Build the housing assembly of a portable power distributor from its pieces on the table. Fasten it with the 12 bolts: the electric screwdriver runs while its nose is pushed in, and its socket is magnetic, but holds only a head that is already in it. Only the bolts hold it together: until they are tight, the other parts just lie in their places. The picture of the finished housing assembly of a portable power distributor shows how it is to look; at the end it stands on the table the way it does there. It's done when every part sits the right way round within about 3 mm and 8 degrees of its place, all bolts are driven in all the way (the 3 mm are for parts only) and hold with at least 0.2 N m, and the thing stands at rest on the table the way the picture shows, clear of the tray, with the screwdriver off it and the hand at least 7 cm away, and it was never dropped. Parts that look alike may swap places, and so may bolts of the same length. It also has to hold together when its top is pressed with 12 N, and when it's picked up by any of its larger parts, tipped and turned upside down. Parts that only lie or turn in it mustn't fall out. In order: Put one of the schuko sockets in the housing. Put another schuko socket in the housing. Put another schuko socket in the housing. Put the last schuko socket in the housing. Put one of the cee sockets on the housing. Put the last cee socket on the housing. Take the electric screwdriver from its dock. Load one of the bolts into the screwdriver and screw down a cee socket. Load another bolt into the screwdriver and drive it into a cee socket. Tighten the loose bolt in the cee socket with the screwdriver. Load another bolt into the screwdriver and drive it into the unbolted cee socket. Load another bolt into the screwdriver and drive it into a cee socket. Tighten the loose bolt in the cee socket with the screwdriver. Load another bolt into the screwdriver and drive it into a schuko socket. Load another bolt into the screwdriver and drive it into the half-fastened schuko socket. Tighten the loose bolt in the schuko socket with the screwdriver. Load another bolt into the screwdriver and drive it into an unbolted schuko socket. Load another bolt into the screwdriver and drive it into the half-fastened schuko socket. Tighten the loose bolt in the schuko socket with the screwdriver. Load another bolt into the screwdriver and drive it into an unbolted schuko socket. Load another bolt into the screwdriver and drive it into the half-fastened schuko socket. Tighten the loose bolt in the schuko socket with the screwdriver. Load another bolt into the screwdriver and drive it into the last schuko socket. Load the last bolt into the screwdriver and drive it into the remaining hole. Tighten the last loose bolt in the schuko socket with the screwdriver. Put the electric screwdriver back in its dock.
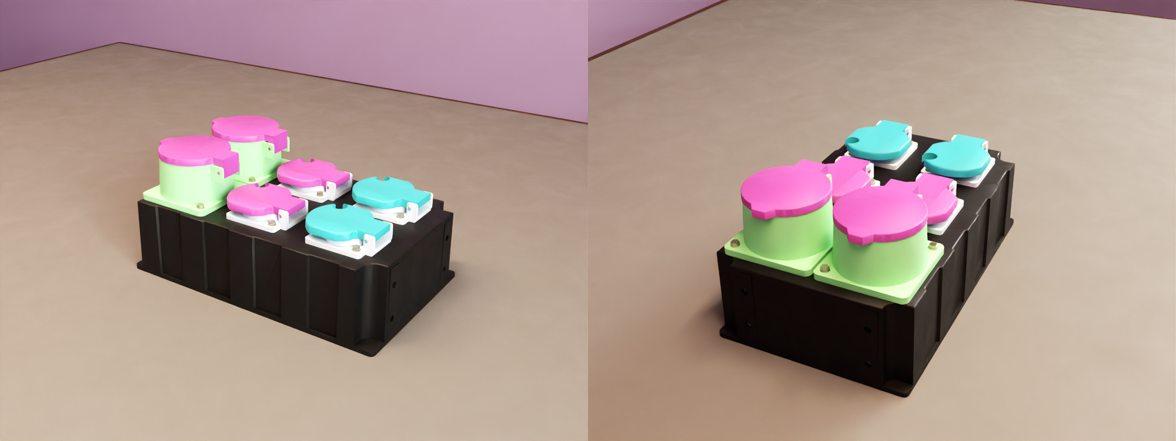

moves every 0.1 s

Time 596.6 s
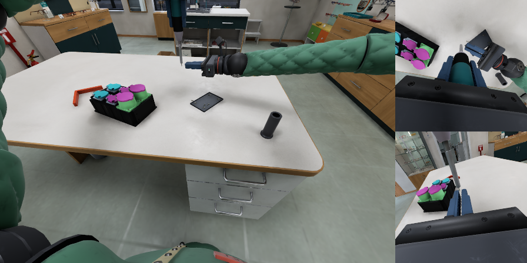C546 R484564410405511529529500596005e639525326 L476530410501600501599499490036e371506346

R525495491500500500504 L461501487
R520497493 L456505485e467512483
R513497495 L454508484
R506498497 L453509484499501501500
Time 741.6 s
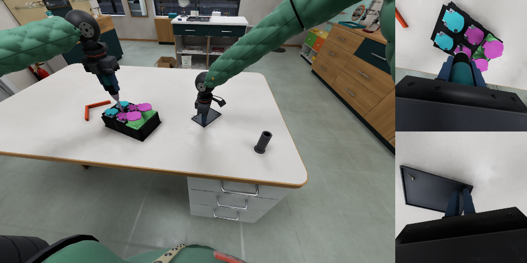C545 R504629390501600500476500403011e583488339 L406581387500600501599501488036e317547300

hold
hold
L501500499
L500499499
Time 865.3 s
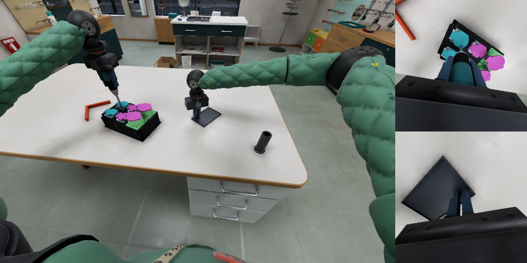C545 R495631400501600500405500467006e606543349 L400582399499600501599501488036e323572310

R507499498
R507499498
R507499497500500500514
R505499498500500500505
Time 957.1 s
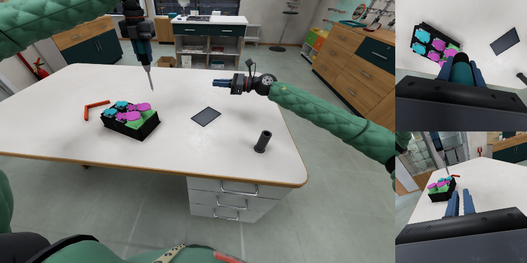C546 R514580403405510529529501596011e657595303 L439558404500600501599500488036e342532333

R508496498 L449506490
L448506489
R501498499 L450506489
L449506489e476509470
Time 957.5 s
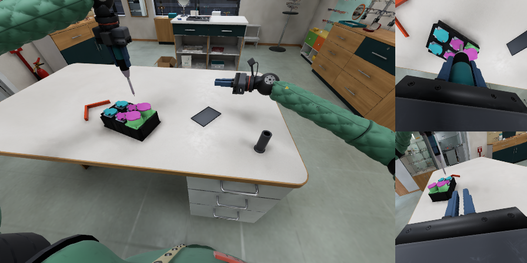C545 R515580403405510529529501596011e659595302 L417562400500600500599500488036e328537318

L450505490
L450505490
L453506490
R501499499 L457507490
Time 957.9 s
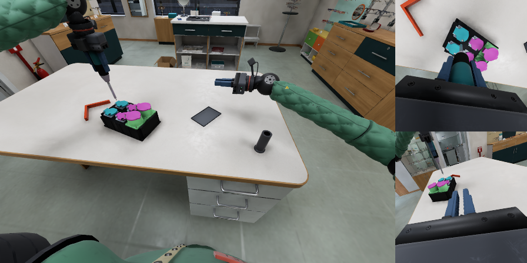C545 R515580403405510529529501596011e659595302 L396565397500600500599500488036e318541304

L466509492e488506480
L479511495
L489512496
L497510498
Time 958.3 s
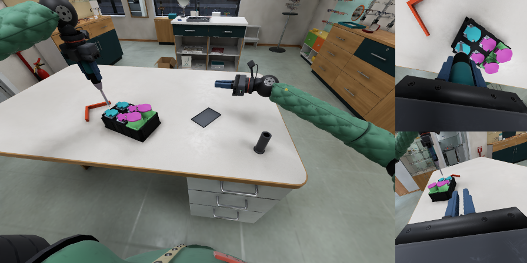C545 R515582403405510529529501596011e659596302 L387573395499600500599501488036e314545296

L500504499
L501501499
hold
hold
hold
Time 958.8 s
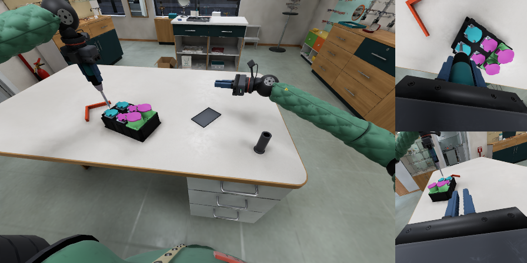C545 R515581403405510529529501596011e659596302 L387574395499600500599501488036e314546295

hold
hold
hold
hold
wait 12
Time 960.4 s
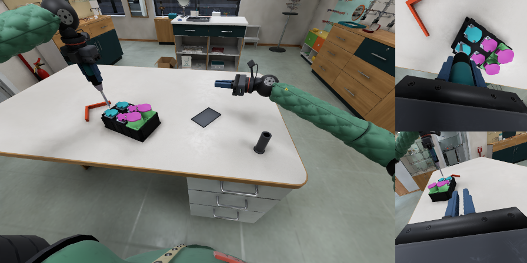C545 R515581403405510529529501596011e659596302 L387574395499600500599501488036e314546295

L501499499
L501502499
L501505498
L501506498
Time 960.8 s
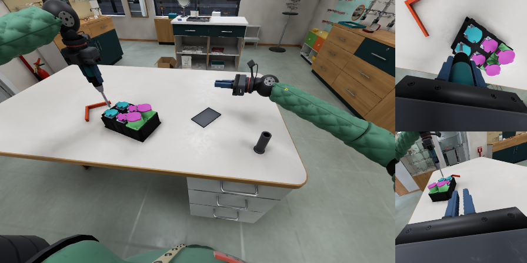C545 R515581403405510529529501596011e659596302 L387576395499600500599501488036e314546295

L501505498
L501503499
L501501499
L501500499
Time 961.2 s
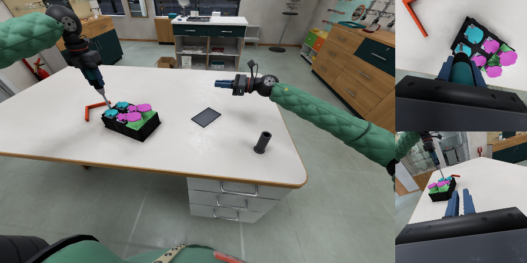C545 R515581403405510529529501596011e659596302 L387579395499600500599501488036e313547295

hold
hold
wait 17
L502497500
L502497502
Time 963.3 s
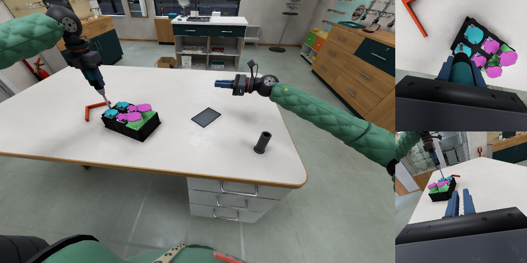C545 R515581403405510529529501596011e659596302 L387579395499600500599501488036e313547295

L500497501
L498497498
L499497496
L501497495
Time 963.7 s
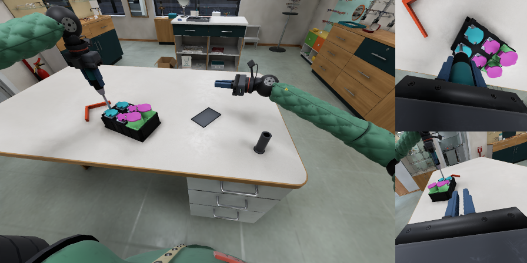C545 R515581403405510529529501596011e659596302 L387580395500600500599500488036e313547294

L503497496
L504497498
L504497500
L502498502
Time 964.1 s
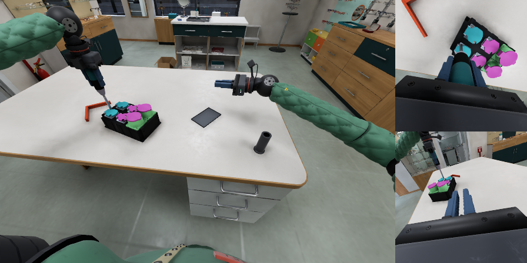C545 R515581403405510529529501596011e659596302 L388580395499600501599501488036e313547295

hold
L499497500
L499497499
L500497498
